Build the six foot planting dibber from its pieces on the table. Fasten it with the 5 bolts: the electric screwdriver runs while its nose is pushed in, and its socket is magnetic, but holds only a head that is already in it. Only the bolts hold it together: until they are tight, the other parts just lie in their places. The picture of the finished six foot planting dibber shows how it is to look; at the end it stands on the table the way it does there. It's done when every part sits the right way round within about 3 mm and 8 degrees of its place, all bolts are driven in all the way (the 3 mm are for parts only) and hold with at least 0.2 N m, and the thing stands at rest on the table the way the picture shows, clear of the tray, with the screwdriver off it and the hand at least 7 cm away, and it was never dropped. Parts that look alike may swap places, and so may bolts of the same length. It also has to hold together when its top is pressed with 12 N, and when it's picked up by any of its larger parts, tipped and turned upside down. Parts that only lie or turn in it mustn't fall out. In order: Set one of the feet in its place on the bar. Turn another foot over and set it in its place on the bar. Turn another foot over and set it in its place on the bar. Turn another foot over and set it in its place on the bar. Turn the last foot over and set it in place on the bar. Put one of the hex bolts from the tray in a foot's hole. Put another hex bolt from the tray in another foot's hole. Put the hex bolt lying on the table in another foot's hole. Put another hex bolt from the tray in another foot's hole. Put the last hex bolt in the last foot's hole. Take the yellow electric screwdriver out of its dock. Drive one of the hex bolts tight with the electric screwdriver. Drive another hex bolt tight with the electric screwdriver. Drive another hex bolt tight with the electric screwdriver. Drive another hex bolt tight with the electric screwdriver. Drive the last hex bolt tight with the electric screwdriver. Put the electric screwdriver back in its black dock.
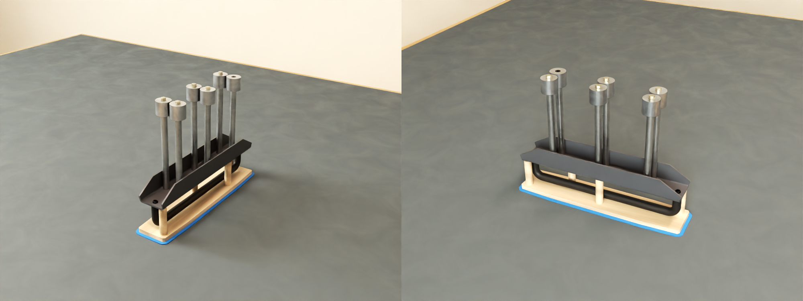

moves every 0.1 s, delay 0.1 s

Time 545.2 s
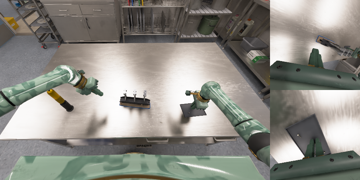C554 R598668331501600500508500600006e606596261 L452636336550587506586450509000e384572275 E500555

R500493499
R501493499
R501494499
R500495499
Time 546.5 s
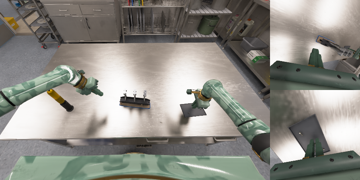C554 R598665331501600500509500600006e608595260 L452636336550587506586450509000e384572275 E500555

Re514485506
R500499500e517480508
Re516479509
Re514478510
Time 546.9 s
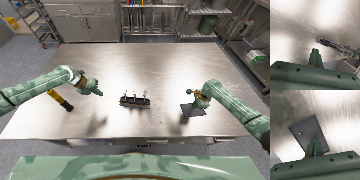C554 R598665331501600500509500600006e613588263 L452636336550587506586450509000e384573275 E500555

Re513479510
Re511480511
Re509481511
Re507481511
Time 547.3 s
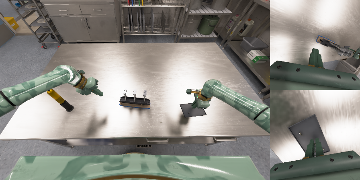C554 R598665331501600500509500600006e618580268 L452636336550587506586450509000e384572275 E500555

Re505481511
Re504484510
hold
hold
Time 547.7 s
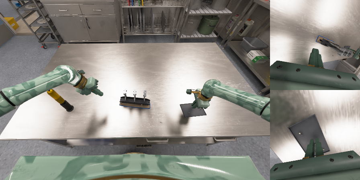C554 R598665331501600500509500600006e620574271 L452636336550587506586450509000e384572275 E500555

hold
R500500499
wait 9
R499497500501500500500
R498494501502501501500
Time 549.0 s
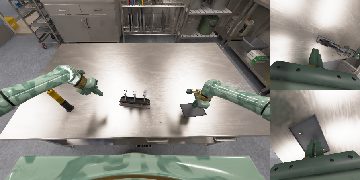C554 R598664331501600500508499600006e620574271 L452636336550587506586450509000e384572275 E500555

R496488501504504502500
R492482502507506503500
R485475503510509503500
R478469504512511505500
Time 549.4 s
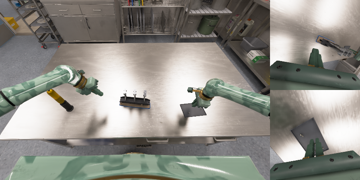C554 R595657332498599510517490598006e624570268 L452636336550587506586450509000e384572275 E500555

R470466505513512506500
R464466505513512507500
R459468506514512508500
R457471507514512508500
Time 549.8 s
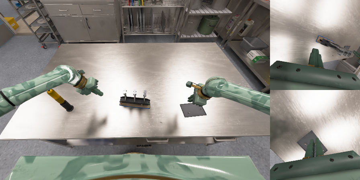C554 R581644334492595530535475590006e627567264 L452636336550587506586450509000e384572275 E500555

R455474506513511509500
R455476504513511509500
R455477503513511510500
R456479503513511511500
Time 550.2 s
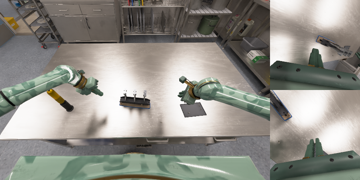C554 R560632336486585551555464575006e625571265 L452636336550587506586450509000e384572275 E500555

R456480504513510511500e485519506
R456479505513510511500
R454479505513510512500
R454481505513509513500
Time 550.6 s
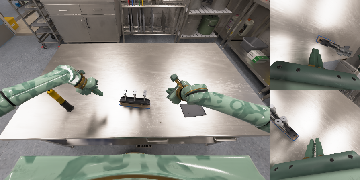C554 R541624338482571568571462559006e617581268 L452636336550587506586450509000e384573275 E500555

R454484505513509513500
R453486503512508513500e464533503
R451487503512508514500
R451488502513507514500
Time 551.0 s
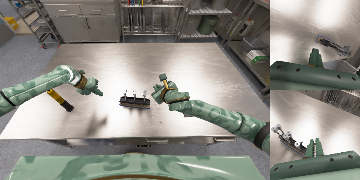C554 R521618340478555581584469544006e602595269 L452636336550587506586450509000e384572275 E500555

R452489502513506514500e458526498
R451490501512505515500
R452494501512505515500e459519497
R454500502512504516500
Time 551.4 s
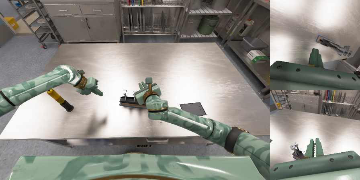C554 R501615341476534591593481532006e584605267 L452636336550587506586450509000e384572275 E500555

R459507503512503515500
R465513502511502514500
R473517501509502512500e475506495
R481517501507501510500
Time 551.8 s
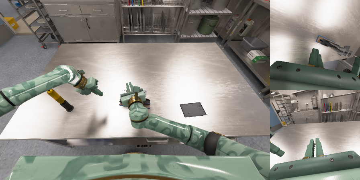C554 R489619342475518595596494526006e571609265 L452636336550587506586450509000e384572275 E500555

R489514501505500507500
R495512501503499504500
R499508501
R501504500
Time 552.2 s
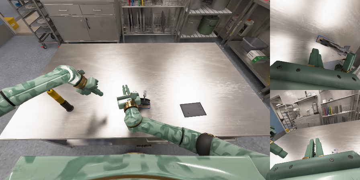C554 R485624343474511596596500526006e567610264 L452636336550587506586450509000e384573275 E500555

hold
hold
hold
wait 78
R500500500499501500500
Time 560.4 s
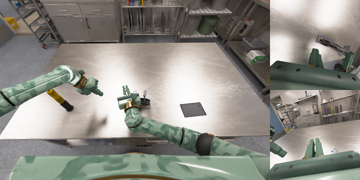C554 R486624343474511596596499526006e568610264 L452636336550587506586450509000e384573275 E500555

R500502501496501499500
R499504501494500498500
R499503500
R500502500498500499500
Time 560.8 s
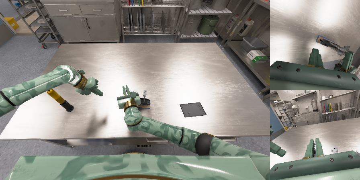C554 R486625343474517595597499526006e567610264 L452636336550587506586450509000e384573275 E500555

hold
R500501500
R499502500
R499502500
